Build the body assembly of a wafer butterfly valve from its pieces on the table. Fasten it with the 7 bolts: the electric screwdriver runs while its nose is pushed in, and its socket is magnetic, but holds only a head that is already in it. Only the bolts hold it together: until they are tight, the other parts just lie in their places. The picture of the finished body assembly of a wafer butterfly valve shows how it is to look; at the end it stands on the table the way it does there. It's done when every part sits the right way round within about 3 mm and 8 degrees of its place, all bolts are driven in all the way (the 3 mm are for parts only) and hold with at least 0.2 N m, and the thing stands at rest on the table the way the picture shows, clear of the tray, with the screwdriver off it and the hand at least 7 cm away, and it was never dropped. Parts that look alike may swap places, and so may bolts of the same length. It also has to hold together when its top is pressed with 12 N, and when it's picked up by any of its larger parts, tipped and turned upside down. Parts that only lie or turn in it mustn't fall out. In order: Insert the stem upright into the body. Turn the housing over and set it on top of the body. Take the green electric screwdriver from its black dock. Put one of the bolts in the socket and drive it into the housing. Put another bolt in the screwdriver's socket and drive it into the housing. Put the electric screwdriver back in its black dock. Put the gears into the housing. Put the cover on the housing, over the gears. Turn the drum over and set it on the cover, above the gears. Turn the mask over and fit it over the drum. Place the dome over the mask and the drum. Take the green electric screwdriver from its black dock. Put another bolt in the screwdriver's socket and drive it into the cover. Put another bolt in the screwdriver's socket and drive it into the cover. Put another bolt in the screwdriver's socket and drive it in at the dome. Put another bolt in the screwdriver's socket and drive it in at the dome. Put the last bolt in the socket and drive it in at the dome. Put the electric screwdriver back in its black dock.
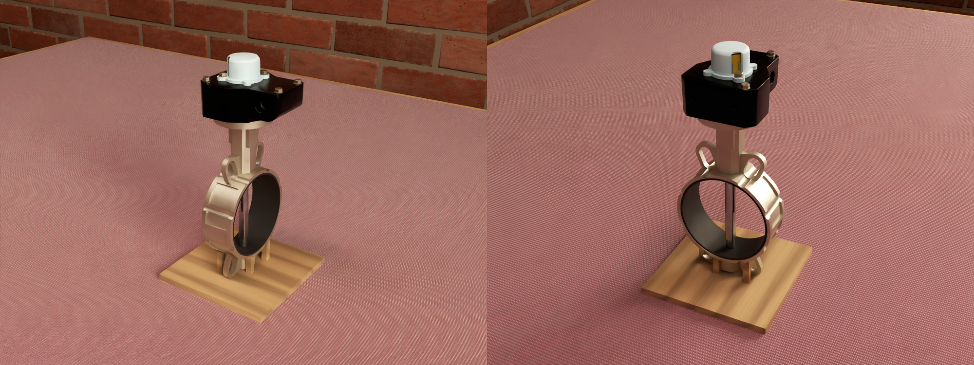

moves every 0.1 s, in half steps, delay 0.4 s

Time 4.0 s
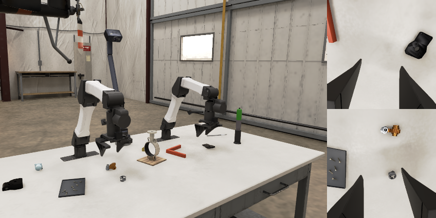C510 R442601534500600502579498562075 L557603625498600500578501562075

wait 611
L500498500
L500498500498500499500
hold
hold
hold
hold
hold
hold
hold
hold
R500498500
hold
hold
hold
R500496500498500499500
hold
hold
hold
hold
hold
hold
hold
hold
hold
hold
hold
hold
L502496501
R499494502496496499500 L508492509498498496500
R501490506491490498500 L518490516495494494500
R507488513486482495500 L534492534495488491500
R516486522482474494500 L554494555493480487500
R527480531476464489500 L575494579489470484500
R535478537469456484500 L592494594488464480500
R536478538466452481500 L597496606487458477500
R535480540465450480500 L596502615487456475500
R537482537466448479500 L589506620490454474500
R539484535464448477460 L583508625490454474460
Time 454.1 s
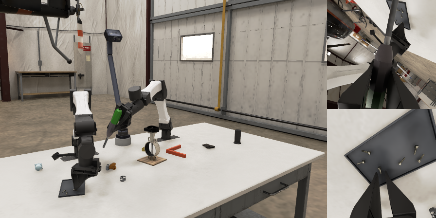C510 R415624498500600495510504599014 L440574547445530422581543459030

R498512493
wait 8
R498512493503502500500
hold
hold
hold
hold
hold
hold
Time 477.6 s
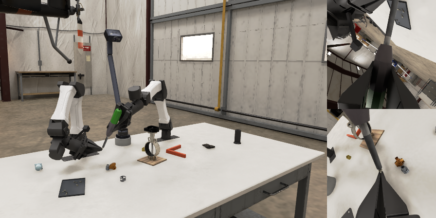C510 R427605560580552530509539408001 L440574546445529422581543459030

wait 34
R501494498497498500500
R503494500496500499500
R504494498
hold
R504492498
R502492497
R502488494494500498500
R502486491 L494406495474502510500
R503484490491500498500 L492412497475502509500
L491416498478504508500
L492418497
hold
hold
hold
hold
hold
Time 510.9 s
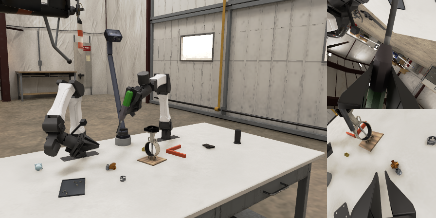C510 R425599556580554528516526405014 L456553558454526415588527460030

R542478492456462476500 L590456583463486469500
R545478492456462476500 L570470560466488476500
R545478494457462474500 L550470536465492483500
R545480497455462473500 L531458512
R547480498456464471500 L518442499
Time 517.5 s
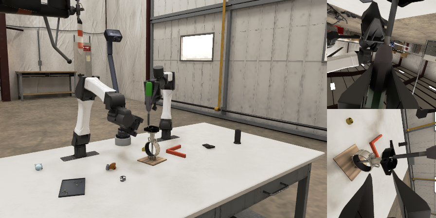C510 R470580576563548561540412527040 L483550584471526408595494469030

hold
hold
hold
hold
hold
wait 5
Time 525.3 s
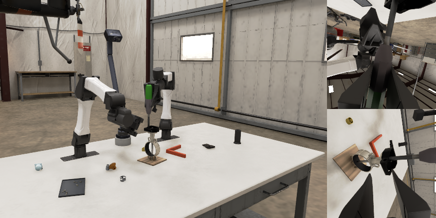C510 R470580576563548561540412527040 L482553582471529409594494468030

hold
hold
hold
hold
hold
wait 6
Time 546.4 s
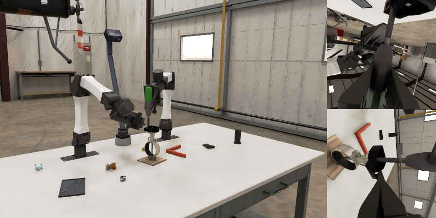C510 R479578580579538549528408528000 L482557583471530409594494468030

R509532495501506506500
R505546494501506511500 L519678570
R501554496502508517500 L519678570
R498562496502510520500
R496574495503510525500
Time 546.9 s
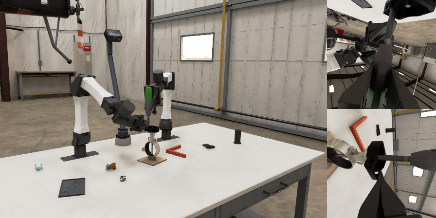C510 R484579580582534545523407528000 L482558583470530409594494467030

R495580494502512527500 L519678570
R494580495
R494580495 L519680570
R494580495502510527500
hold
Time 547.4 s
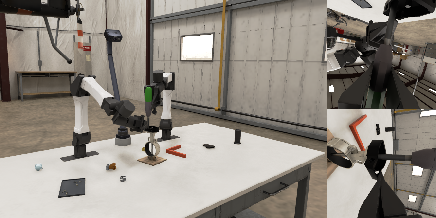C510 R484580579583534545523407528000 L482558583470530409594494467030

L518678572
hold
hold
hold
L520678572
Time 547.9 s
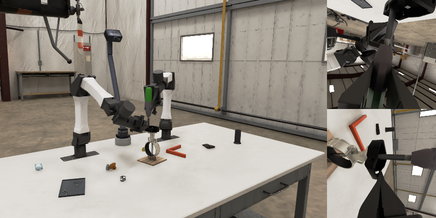C510 R484580579583534545523407528000 L482558583470530409594494467030

hold
L519678570569496486500
hold
L518680572
hold
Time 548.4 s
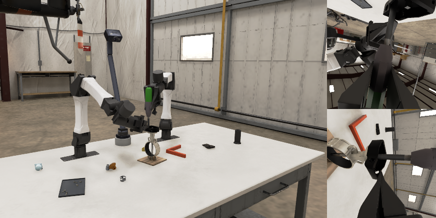C510 R484580579583534545523407528000 L481558583470530409594494467030

L519680570
L519680570
hold
L518680572
hold
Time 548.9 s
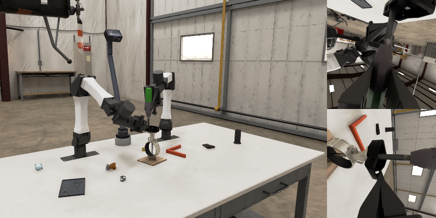C510 R484580579583534545523407528000 L481558583470530409594494467030

L518680572
L518682572
hold
hold
hold
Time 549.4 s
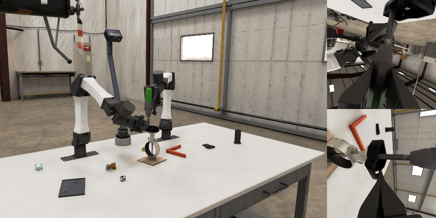C510 R484580579583534545523407528000 L481558583470530409594494467030

hold
hold
hold
hold
hold
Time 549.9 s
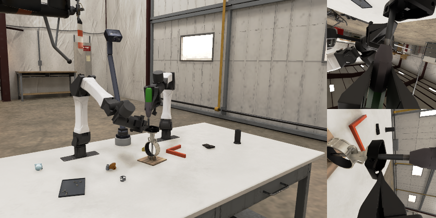C510 R484580579583534545523407528000 L481559583470530409594494467030

hold
hold
hold
hold
hold
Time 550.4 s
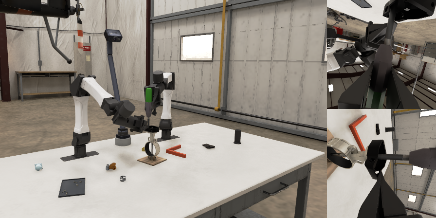C510 R484580579583534545523407528000 L482559583471530409595495468030

hold
hold
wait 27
L515668565568500484500
L510628549555500487500
L507592531543502490500
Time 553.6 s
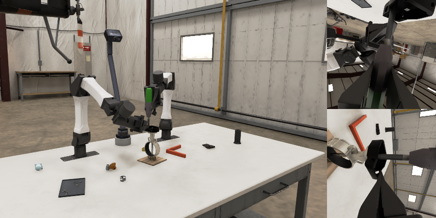C510 R484580579583534545523407528000 L482559583471530409595495468030

L505564519533502493500
L503544512525504494500
L501524506514504495500
L499500502504506498500
L497478498493504499500
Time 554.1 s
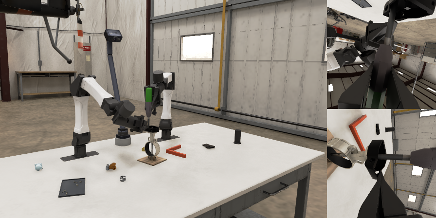C510 R484580579583534545523407528000 L482558583471529409595495468030

L496452492484504501500
L497430485475504503500
L497404485466504504500
L496376495459502506500
L498352503453502509500
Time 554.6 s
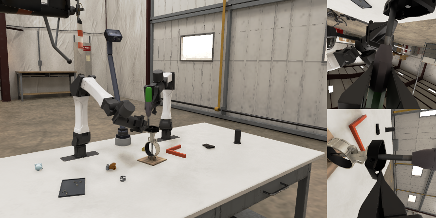C510 R484580579583534545523407528000 L482557582471529409595495468030

L496336505447502509500
L496324505444502510500
L498312503439502511500
L499302504436502511500
L499290504433502511500
L499282507430502512500
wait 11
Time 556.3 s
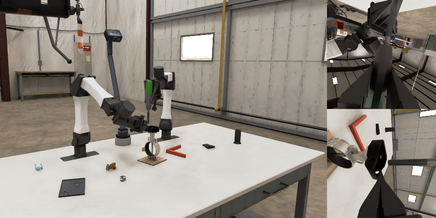C510 R484580579583534545523407528000 L482545583471517406595493469030

hold
hold
hold
hold
hold
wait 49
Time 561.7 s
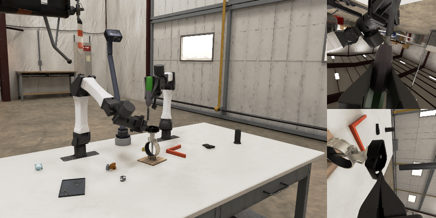C510 R484580579583534545523407528000 L482542583471514405595492470030

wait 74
R494574495502510527500 L499394504
R500536497499506514500 L506408499471500505500
R504492498494502501500 L515424494476496504500
R500470497495500496500 L534428489479490504500
R492458494496500495500 L561426484481482505500
R486452482494504501500 L596434474481472505500
R482454468491510505500 L628440465478462506500
R479470456488514516500 L653448467478456506500
R477496444488520529500 L669452472479452504500
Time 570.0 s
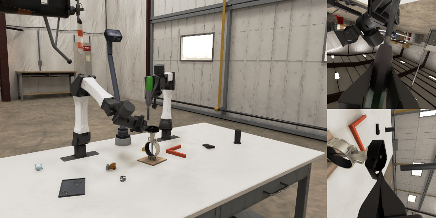C510 R484580579583533545522407528000 L483542582471514405595492470030

R475524440486524540500 L676452482478452503500
R472550438486526550527 L677452491477452500500
R465578437486526557500 L677456501477452500500
R458600434485526562500 L675460509477452497500
R446614435484524563500 L675464517478452498500
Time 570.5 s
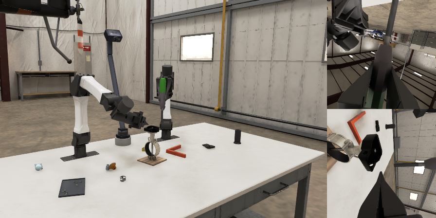C510 R483575575583537541527408529000 L504545579490517402599493489030

R439618438482522565500 L676468525480452497500
R434614441481518564500 L674470534481452495500
R430610443478514564500 L671470544481452495500
R423604445478512564500 L666468553481452492500
R417596448478508564500 L663468561481452492500
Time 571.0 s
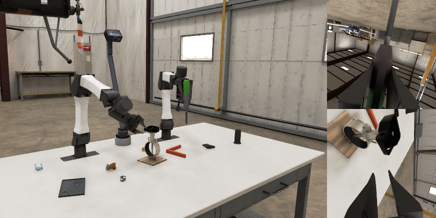C510 R478583565576559527552420530027 L534547582518518403598493517030

R410588450480506565500 L661466567482452491500
R404578454481504566500 L659466576482452491500
R401570458482500565500 L656468583483452489500
R395564462485498565500 L651468592484452488500
R395554466486496560500 L644466602483454486500
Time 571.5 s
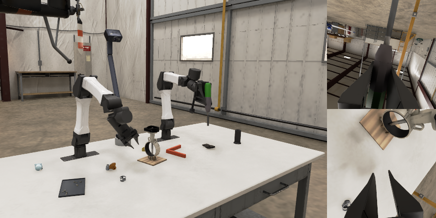C510 R468601558554583515577444530027 L563551591544521413590493544030

R399544470488494554500 L636466611484454485500
R418532475491494544500 L632466618484454485500
R439522481493494532500 L629466623485454486500
R459516488 L624468627487452485500
R473510492498496516500 L618470632487452485500
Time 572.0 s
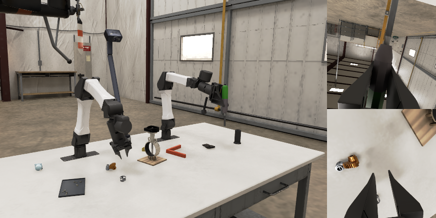C510 R454613553524597508591474531027 L589555608566524429574493566030

L607470639488452483500
L596468643489454481500
L590470648489454481500
L583476651491454483500
L574482646492456481500
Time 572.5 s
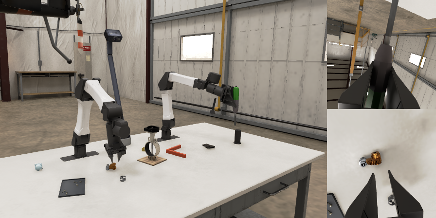C510 R445617550508600504594491534027 L609559631582526449554493584030

L563488638494460482500
L550494612495468481500
L539498581493476479500
L530490546
L524480521
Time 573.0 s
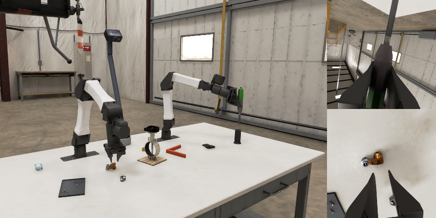C510 R444617550506600503594494535027 L622563658592528473530493595030

hold
hold
hold
hold
hold
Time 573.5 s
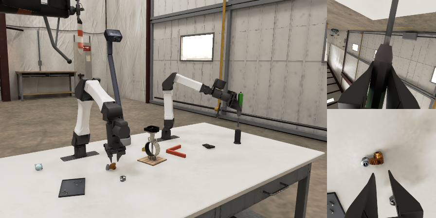C510 R444617550505600503593495537027 L625572674594531486517493598030

hold
hold
hold
hold
hold
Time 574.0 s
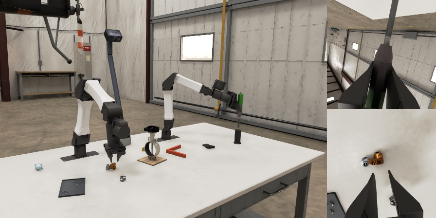C510 R444617550506600503594494535027 L625572674595529486516493598030

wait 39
R492506497
L520446498
L518446494
L516448489494500475500
L514464488
L514484488
L515508487494502478500
L517524485496504476500
L523530487
L526530492497506475500
L528520494
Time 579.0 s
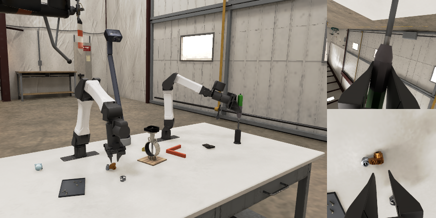C510 R444617550506600503594493534027 L625575673595529486517493598030

L530504498498504470500
L528486496
L527476498
L522476497498502473490
L515488497499502482500
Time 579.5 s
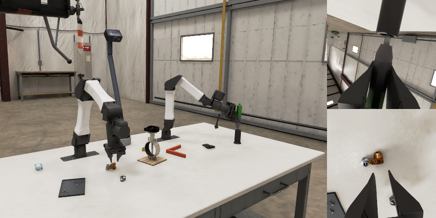C510 R444617550506600503594493534027 L624591673593532485518493598030

L511494496500502487500
L507500498502502494500
L503508500501502498500
L497518500503502502500
L496518502
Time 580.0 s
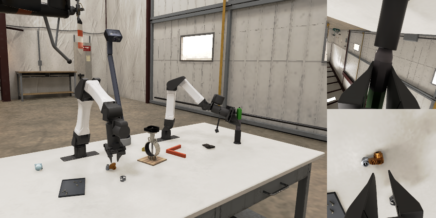C510 R444617550506600503594493534027 L625596673595529485518493598030

L496516502503502502500
L496516502
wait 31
L496516502503502502530
L497508500502502501500
L500498497500500500500
L501494496
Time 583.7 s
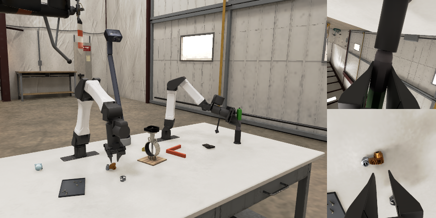C510 R444617550506600503594493534027 L625597673594529484519493598030

L500492497498500499500
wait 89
R494506498
R500510500503498502500
R504516501505500504500
R505528506508498506500
R504542508513498510500
R504550508513498513500
R504552508515498514500
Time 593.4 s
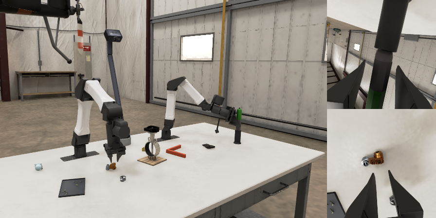C510 R444617550506600503594494535027 L625596673594529484519493598060

R506546505511498511500
R509536502509498507500
R510526500506498505500
hold
hold
